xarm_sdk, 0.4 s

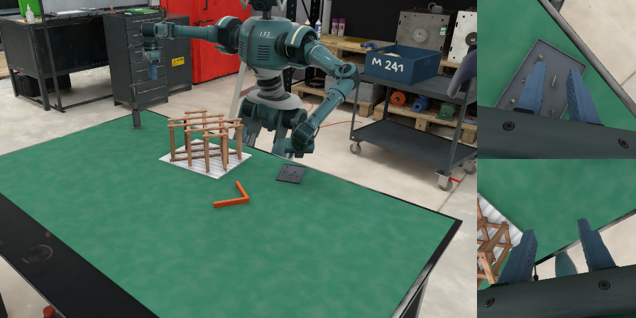R 441 -339 301, 1 0 -100, -35 -94 0, 46. L 333 391 88, -52 -45 -73, -65 76 -1, 24. Base. Camera 1646 1191 821, -69 -58 -44, -64 76 1
right.set_servo_cartesian([441.2, -339.5, 300.8, 180.0, -0.5, -20.5])
right.set_gripper_position(354)
left.set_servo_cartesian([332.8, 390.6, 87.7, -179.4, -43.1, -139.9])
left.set_gripper_position(187)
base.move(0.0, 0.0, 0.0)

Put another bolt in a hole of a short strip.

right.set_servo_cartesian([441.4, -339.5, 301.1, 180.0, -0.5, -20.5])
left.set_servo_cartesian([329.9, 393.4, 32.9, -179.8, -53.5, -142.3])
base.move(0.0, 0.2, 0.0)
